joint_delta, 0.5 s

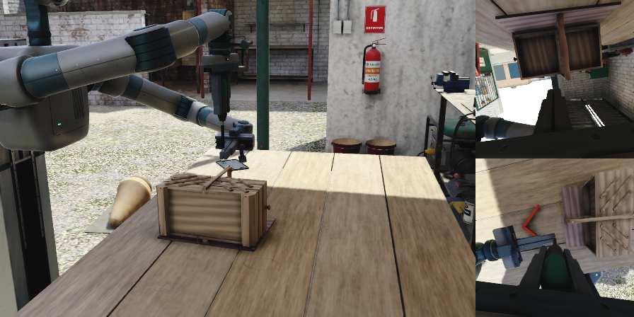R joints 102 -1 -82 80 -79 99 -78, 570 127 1082, 0 0 -100, -34 -94 0, 32. L joints 48 54 -63 95 -25 53 -95, 572 136 937, -1 -100 -7, 100 -1 0, 2. Torso joints 672. Base. Camera 962 -1292 1329, -23 94 -26, 97 23 -2

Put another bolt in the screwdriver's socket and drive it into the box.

R488503493509490490503490 L500500500501500500500499 B500500500
